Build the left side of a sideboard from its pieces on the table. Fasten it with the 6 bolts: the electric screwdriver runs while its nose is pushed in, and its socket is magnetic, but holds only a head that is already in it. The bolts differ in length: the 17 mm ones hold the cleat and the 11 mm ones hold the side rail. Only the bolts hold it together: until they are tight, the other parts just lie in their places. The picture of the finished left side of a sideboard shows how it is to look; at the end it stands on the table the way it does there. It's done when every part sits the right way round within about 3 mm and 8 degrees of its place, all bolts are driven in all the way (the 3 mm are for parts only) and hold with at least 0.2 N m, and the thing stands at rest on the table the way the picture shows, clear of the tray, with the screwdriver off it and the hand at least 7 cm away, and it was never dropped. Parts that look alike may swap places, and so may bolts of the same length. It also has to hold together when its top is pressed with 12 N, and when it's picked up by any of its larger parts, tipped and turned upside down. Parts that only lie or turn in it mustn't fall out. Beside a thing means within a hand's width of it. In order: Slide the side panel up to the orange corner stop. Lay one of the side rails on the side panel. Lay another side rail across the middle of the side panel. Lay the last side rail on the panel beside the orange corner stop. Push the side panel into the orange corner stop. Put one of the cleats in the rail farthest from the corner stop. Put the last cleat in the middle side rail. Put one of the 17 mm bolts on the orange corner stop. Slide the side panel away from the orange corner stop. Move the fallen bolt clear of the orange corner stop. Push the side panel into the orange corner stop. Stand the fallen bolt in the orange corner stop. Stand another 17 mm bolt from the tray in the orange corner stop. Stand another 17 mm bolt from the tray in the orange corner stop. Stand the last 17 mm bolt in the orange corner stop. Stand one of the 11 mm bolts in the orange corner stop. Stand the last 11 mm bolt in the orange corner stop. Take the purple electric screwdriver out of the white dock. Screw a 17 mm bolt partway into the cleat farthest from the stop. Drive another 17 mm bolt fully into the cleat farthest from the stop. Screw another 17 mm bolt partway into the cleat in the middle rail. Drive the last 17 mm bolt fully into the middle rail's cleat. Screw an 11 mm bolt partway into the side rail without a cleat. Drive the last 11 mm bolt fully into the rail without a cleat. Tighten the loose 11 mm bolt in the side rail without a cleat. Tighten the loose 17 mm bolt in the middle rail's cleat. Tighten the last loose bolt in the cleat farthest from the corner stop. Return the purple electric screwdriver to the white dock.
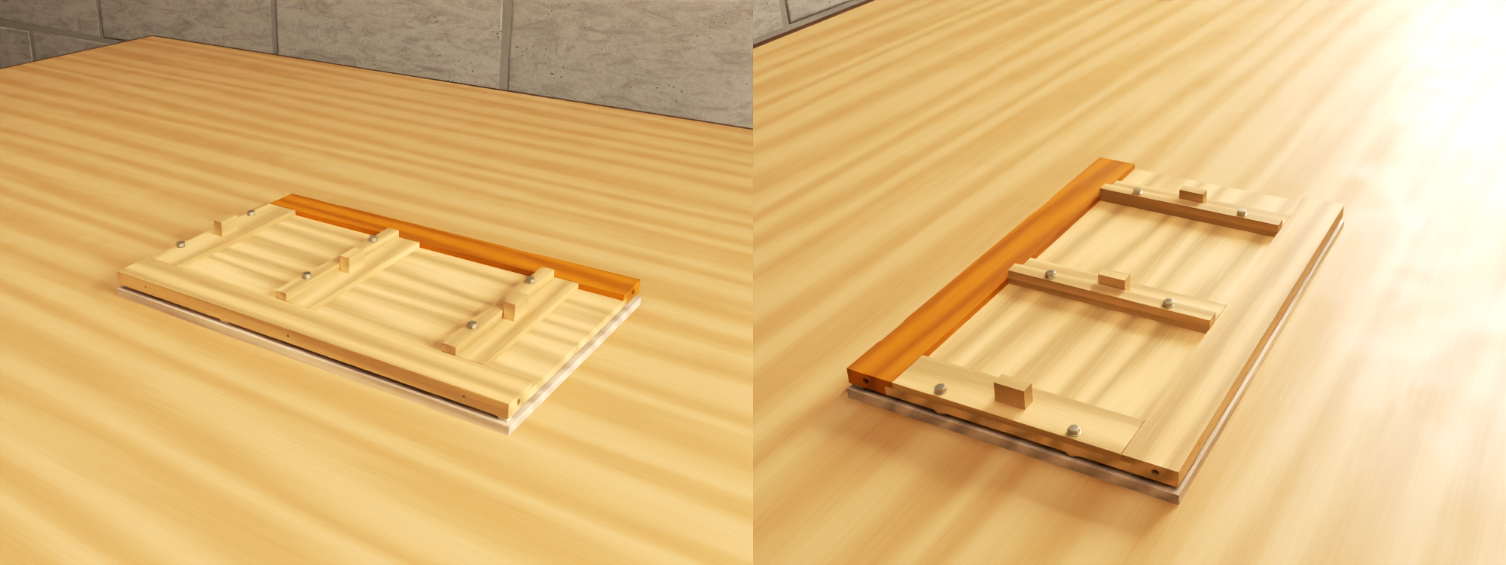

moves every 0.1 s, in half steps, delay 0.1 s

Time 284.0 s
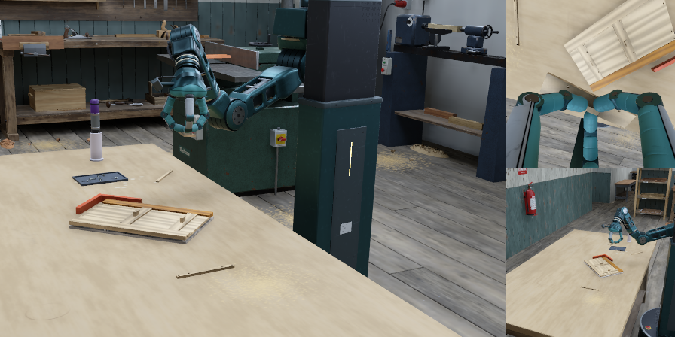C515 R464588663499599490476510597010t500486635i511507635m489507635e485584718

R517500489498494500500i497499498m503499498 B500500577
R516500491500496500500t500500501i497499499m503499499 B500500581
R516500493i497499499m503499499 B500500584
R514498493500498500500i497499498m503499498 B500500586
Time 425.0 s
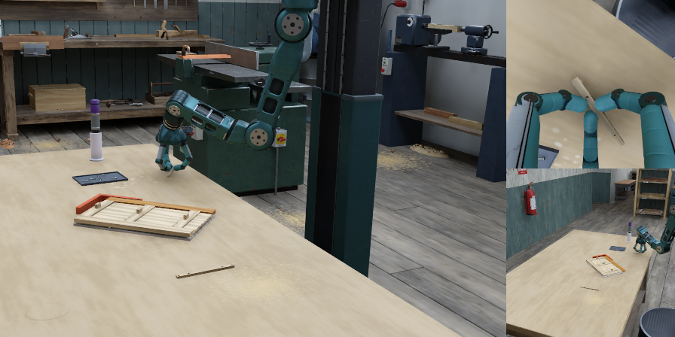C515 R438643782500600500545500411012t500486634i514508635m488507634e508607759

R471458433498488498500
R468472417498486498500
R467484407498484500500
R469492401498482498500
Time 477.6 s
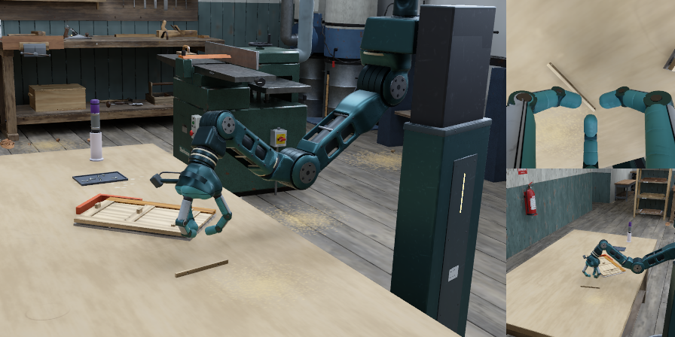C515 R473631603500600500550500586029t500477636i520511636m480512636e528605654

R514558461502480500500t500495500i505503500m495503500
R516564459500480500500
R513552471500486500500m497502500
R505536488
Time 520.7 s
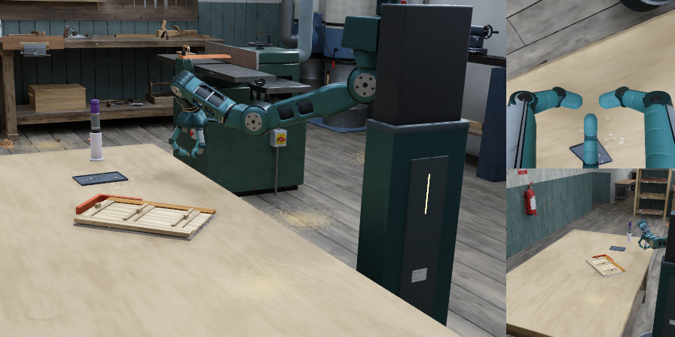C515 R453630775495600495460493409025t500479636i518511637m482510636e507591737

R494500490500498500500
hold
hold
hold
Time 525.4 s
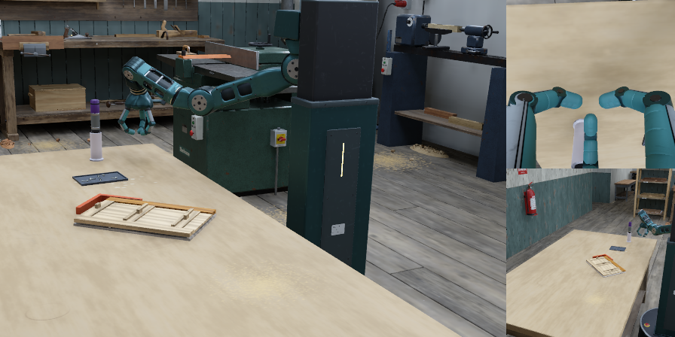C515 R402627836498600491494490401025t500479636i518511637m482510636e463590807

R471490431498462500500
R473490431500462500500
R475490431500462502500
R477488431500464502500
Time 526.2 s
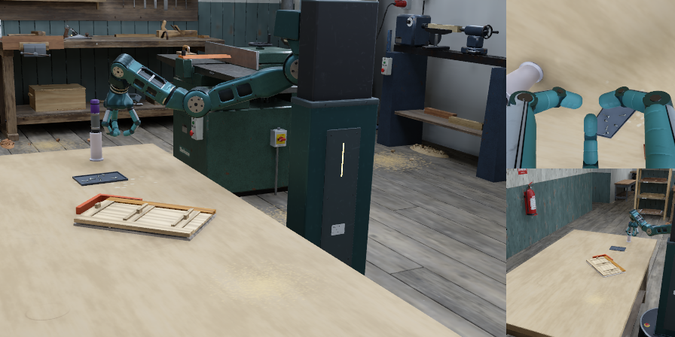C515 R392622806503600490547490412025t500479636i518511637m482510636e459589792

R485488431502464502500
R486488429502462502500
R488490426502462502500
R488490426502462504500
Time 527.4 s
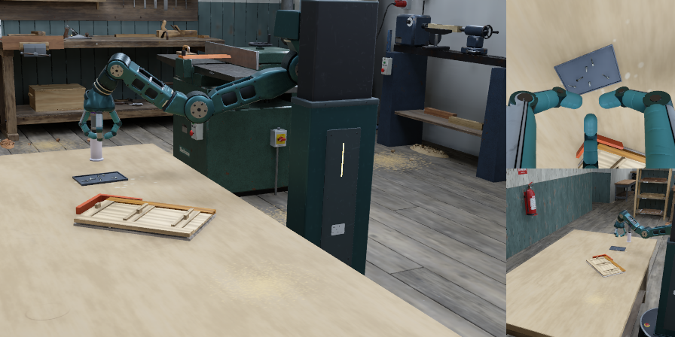C515 R386617765500600500594500467025t500479636i518511637m482510636e460589770

R500498494
hold
hold
hold
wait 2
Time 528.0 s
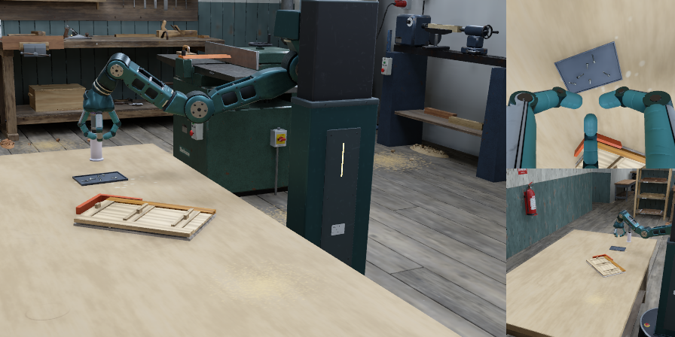C515 R386616764500600500595500468025t500479636i518511637m482510636e460589769

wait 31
R500500496496502502500
R500500490492508502500
R497502484484516503500
R493500476478522505500
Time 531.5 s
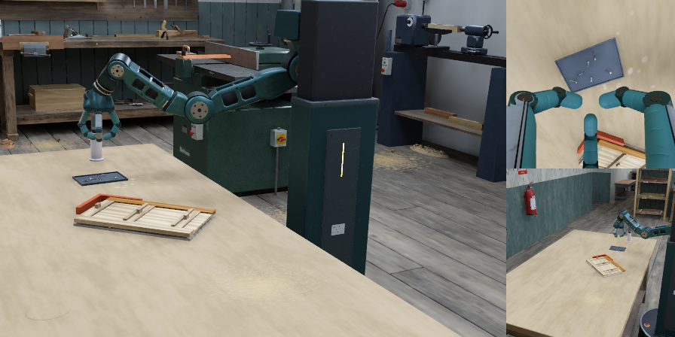C515 R386616763499600496594500465025t500479636i518511637m482510636e460589769

R491500470472528507500
R490500466468532508500t500501500i499500500
R488500465466536508500
R484500465462538508500m501500500
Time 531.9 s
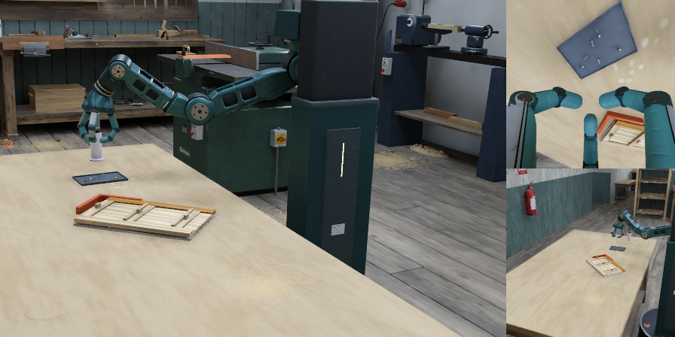C515 R383617756491597477584495447025t500479636i518510637m482510636e461591770

R480502465460540506500t500502499i496498498m503498498
R478504467458542506500t500504498i495497497m505497497
R476502469456546506500t500504498i494496497m506497497
R473500473454550506500i496498498
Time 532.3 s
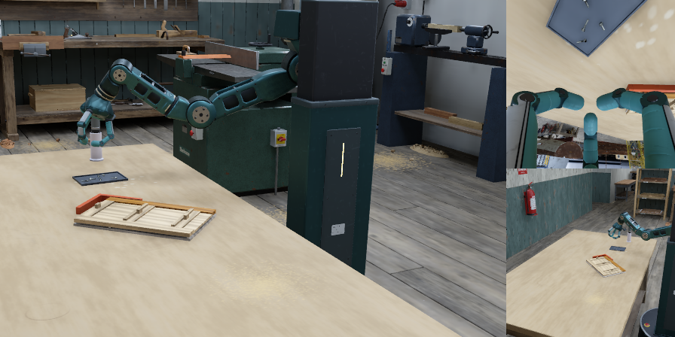C515 R379617747476586455566480427017t500482635i514508635m485508634e462593771

R469496478452552506500t500498502i503501503m498501503
R467492484450554504500t500498502i503502503m497502503
R467486490448554505500
R468480498448554503500t500500501
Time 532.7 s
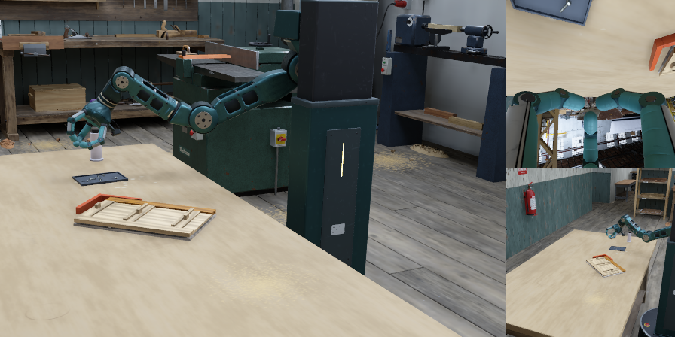C515 R372615743453566441537454419018t500482636i515509636m485508636e463597772

R470478503448556501500
R473480511448556501500
R473486517448556501500
R473494523450556498500
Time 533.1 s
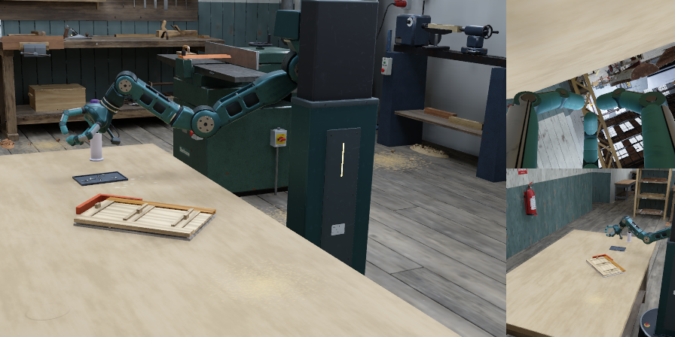C515 R364610744429543444507426433019t500482637i515509637m485509636e465601773

R477500529450556496500
R482504535450556496500
R486508541450556494500
R492510542450556494500
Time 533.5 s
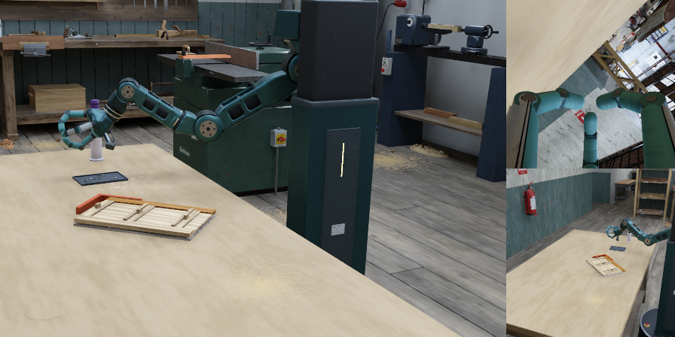C515 R359610751411528464484407466019t500482637i515509637m485509636e467604774

R496510546450558492500
R500512546449556490500
R504512548449556490500
R512518547449556488500
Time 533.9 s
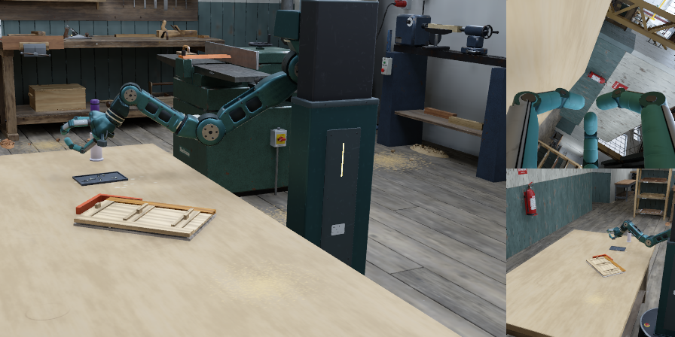C515 R358612761404526493473404511019t500482637i515509637m485509636e469607775

R518522545451558488500
R524524541451556486500
R530528537451556486500
R534532534451556484500
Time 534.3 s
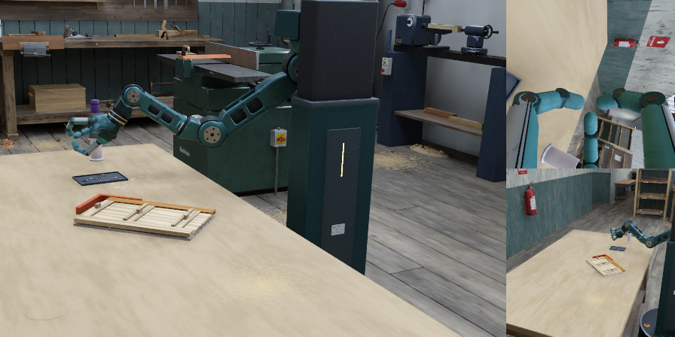C515 R363617771410537521479418554019t500482637i515509637m485509636e470609776

R537532526451556482500
R541530522451556482500
R547528514453556482500
R550526508453554480500
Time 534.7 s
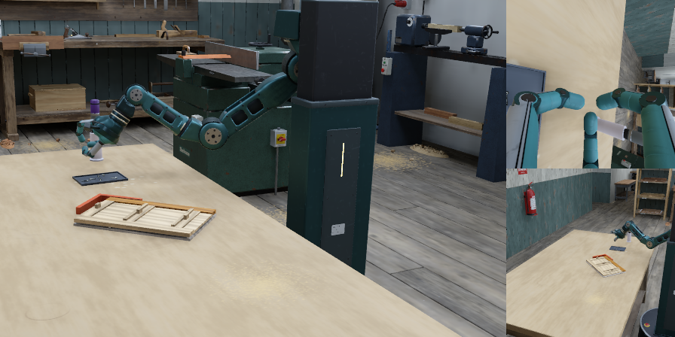C515 R372625777428558538499445583019t500482637i515509637m485509636e471611777

R552522501453554478500
R550518498455554478500
R550514492457550478500
R547514486459548478500
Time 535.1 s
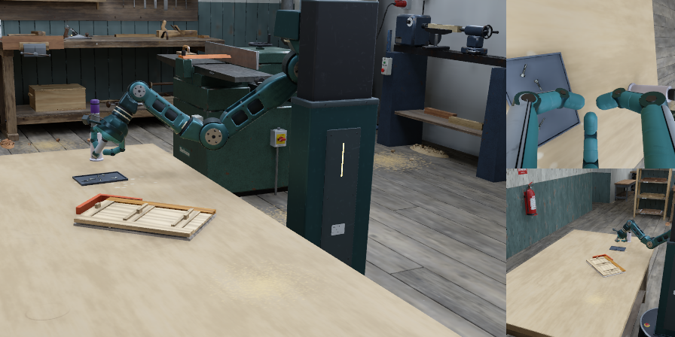C515 R383630777454580538527472592019t500482637i515509637m485509636e472611777

R545514482461546480500
R545512478465542480500
R543512476467540480500
R539510474469538480500
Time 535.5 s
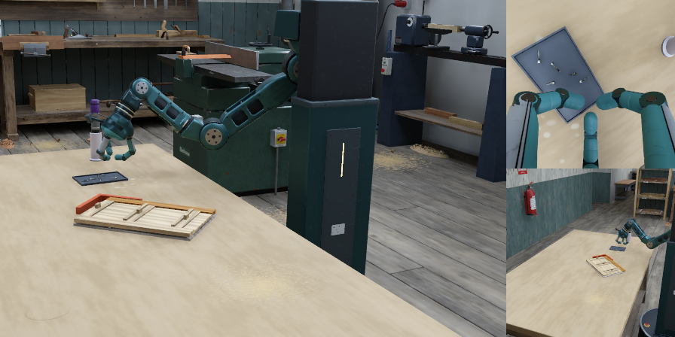C515 R393633773477594525553491584019t500482637i515509637m485509636e472611778

R537510472471534481500
R533510472473530483500
R527510475475526485500
R521506481481522487500
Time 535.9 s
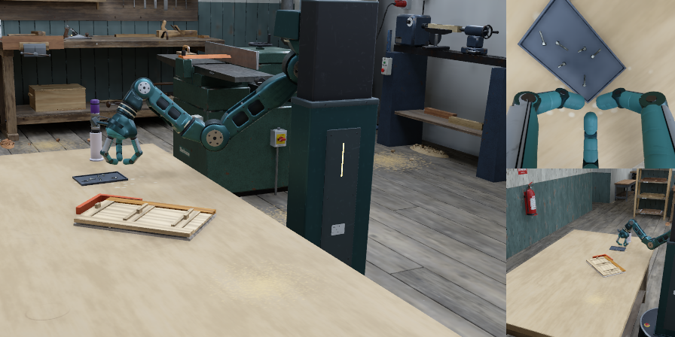C515 R401635766494599508571499570019t500482637i515509637m485509636e473613779

R513504487488516491500
R508502492492510494500
R504502496
hold
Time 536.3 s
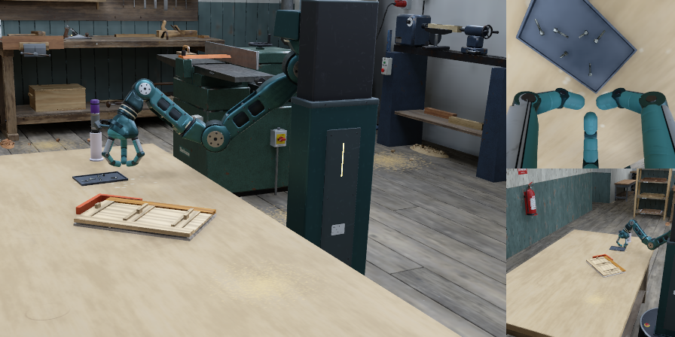C515 R404636763500600500578500563019t500482637i515509637m485509636e473613779

hold
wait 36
R496506502
R486514505500498500500
R476528509500496500500
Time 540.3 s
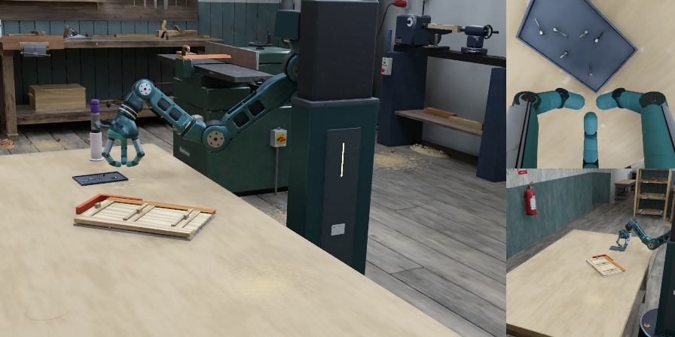C515 R404637764500600500578500563019t500482637i515509637m485509636e473613779

R467538514500496500500
R471540513500496500500
R482536507
R492528502
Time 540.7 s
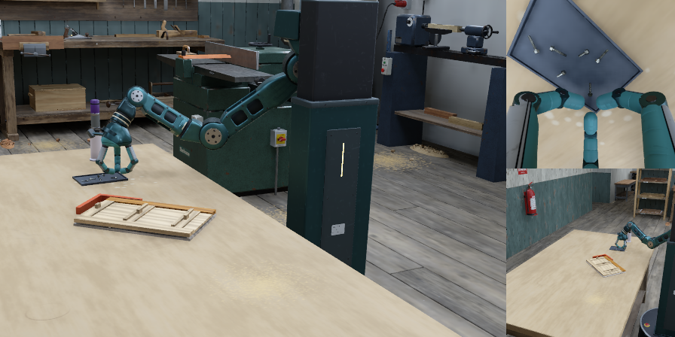C515 R398644766501600500576500565019t500482637i515509637m485509636e472611781

R498518500t500501500i499500500
R500510500500500502500t500505500i496498500m504498500
R500506500
hold
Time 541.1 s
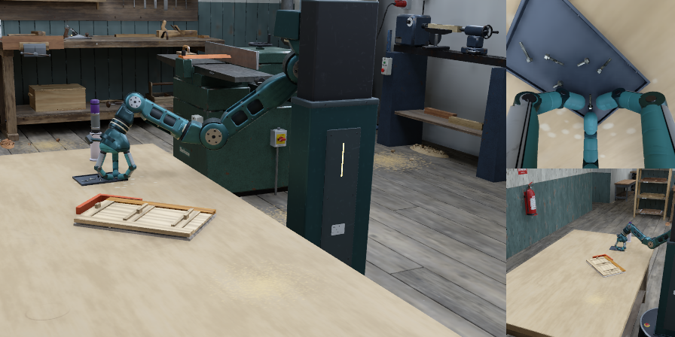C515 R397648766500600500576500565016t500484637i514508637m485508636e472612781

Rt500502498i497498498m501499499
Rt500503498i495497497m504498498
Rt500504498i495497497m504498498
hold
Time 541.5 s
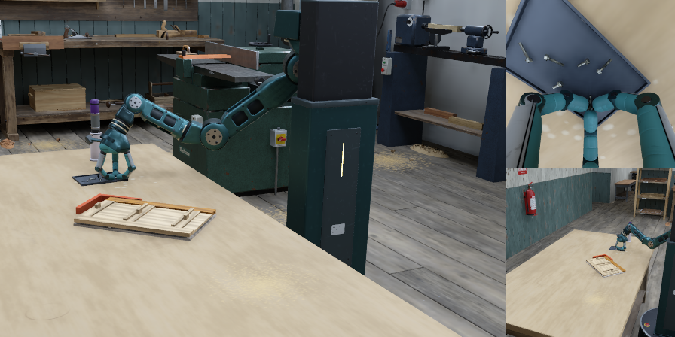C515 R397648766500600500576501565007t500488635i510506635m489506634e472612781

R500500500t500502499i497499499m502499499
Rt500502499m502499499
Ri497498498
Rt500501500i498499499m502499500
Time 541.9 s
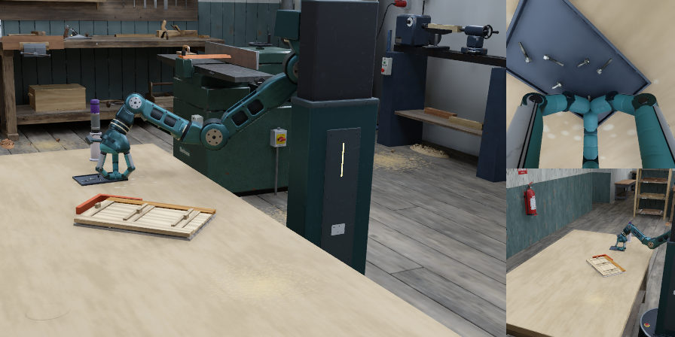C515 R397648766500600500576500565002t500490635i508504635m492505634e472612781

hold
hold
Rt500501500i497498498
R500502500
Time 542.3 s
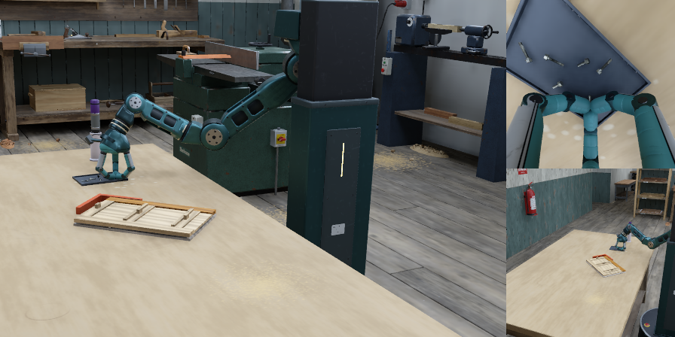C515 R397648766500600500576500565002t500491635i508504635m492505634e472612781

R500504500
hold
hold
hold
hold
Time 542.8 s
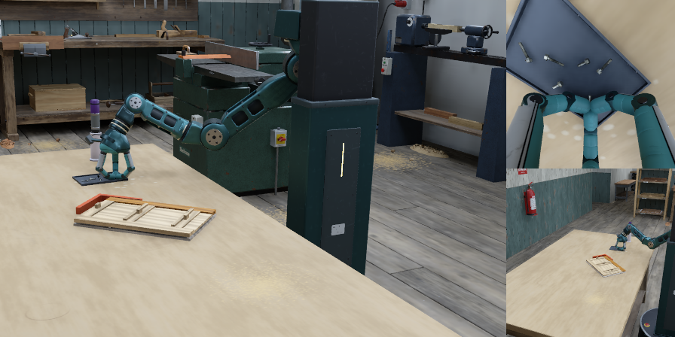C515 R397648766499600500576501565001t500491635i507504635m492505634e472612781

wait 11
Ri497498497
hold
Ri498499498m501500500
Ri499500500
Rt500499500i501500500m499500500
Rt500498500i501501500m498501500
Rt500497500i502501500m498501500
Rt500497500i503502500m497502500
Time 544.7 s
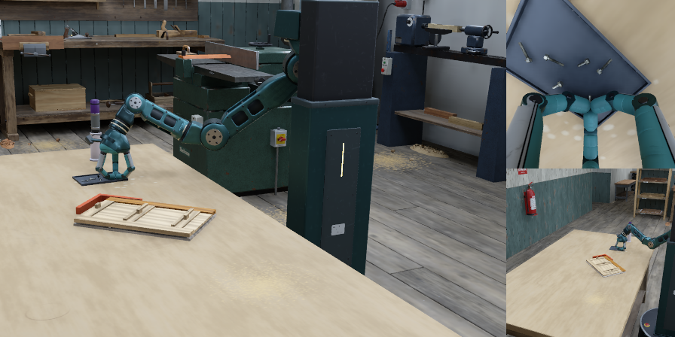C515 R397648766500600500576501565003t500490635i508505635m492505634e472612781

Rt500497500m496502501
hold
Rt500502502i499500502m499501504
Rt500501501i500500501m499501503
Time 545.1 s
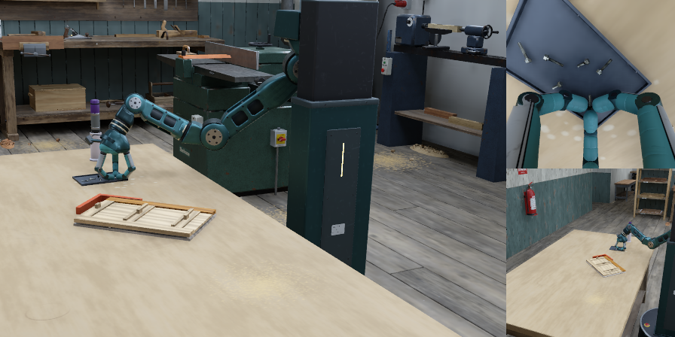C515 R397648766500600500576500565009t500486635i511506635m490506633e472612781

Rt500502499i497498498m501499500
Rt500503498i495497497m503498498
hold
hold
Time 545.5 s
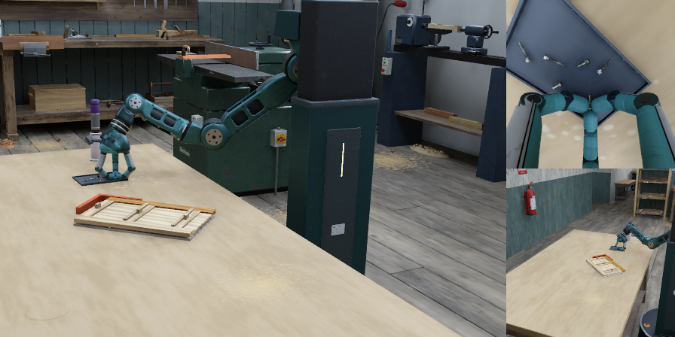C515 R397648766500600500576500565004t500489635i508505634m491505634e472612781

Rt500502500m502499500
hold
hold
Ri497498498m502499500
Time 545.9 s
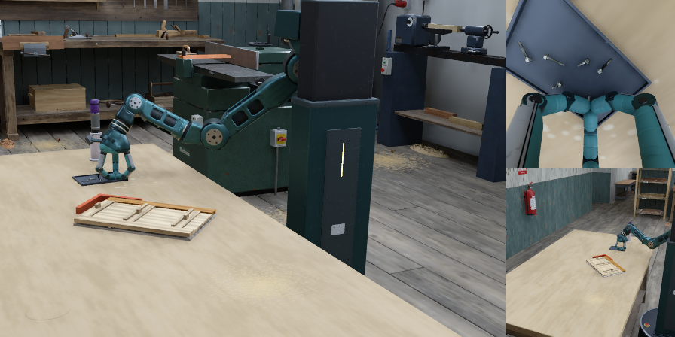C515 R397648766500600500576500565002t500490635i508504635m492505634e472612781

Rt500502499
hold
Rt500502500
Rt500501500
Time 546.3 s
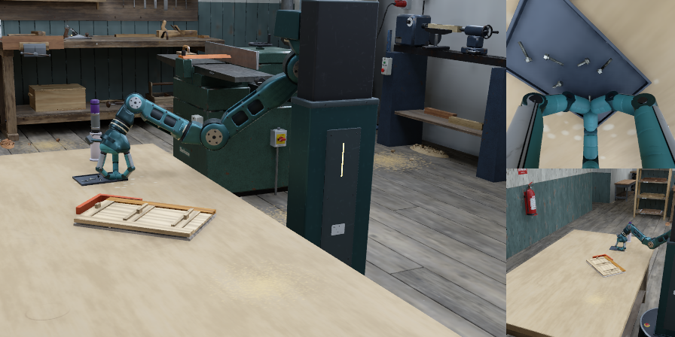C515 R397648766500600500576500565001t500491635i507504635m492505634e472612781

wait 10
Rt500501500
hold
hold
hold
Rm503500499
Rm503500499
Ri496499497m503500499
Rm503500499
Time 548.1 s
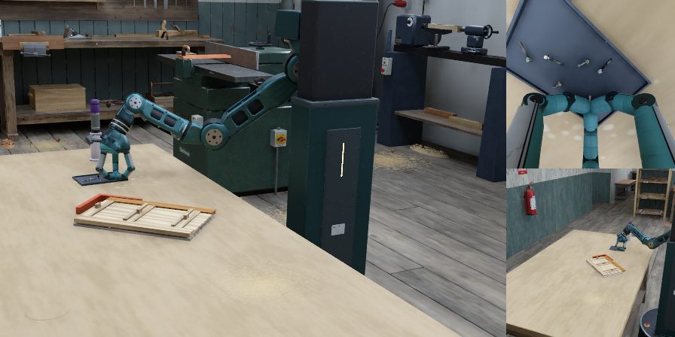C515 R397648766500600500576500565001t500491635i507504635m492505634e472612781

Rm503500499
Rm503500499
Rm503500499
R500502500m503500499
R500496500m503500499
R500492500m503500499
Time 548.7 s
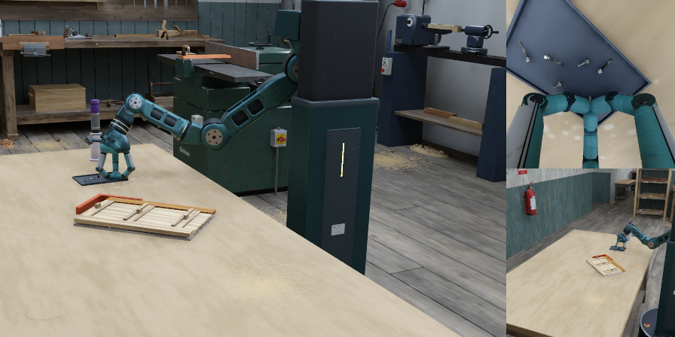C515 R397648766500600500576500565001t500491635i507504635m492505634e472612781

R498480496t500501500i496498497m503500499
R500468490i495498496m503500498
R501460472498500498500i495498496m503500498
R504460452496498494500i495498496m503500498
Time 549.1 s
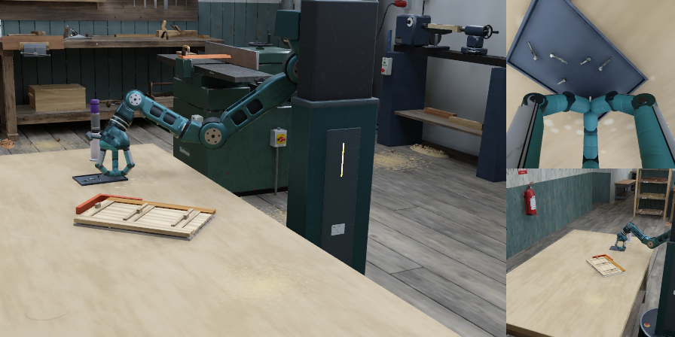C515 R397644765500600500576500565001t500490635i507504635m492505634e471611780

R507468430494496492500i495498496m503500498
R510480413492496490500i495498496m503500498
R513488401490496491500i495498496m503500498
R517492395490496491500i495498496m503500499
